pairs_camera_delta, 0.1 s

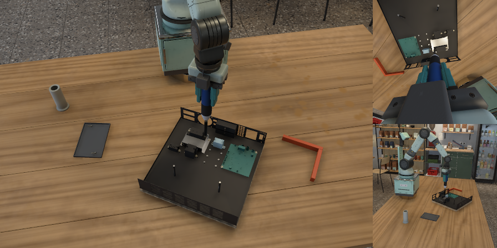R 59 -73 924, 2 64 77, -92 -29 27, 32. Camera 892, -2 -64 -76

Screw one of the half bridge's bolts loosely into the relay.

position x=-1 y=-1 z=+1 grip=-31
